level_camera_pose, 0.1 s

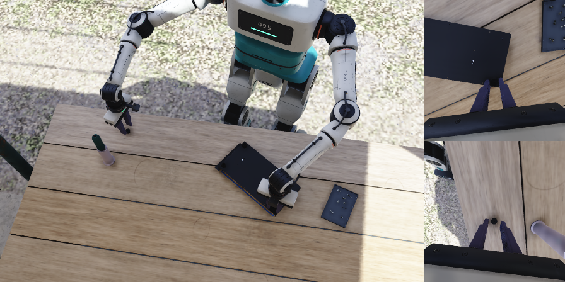R -415 1617 893, 0 100 0, -44 0 -90, 33. L 165 1587 533, 0 100 0, 90 0 -43, 25. Base. Camera 1661, -3 89 45, 100 4 0
R396904473500600500456500410033 L541897383500600500590500457025 B500500500

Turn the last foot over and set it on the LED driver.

L541896383500600500590500457025
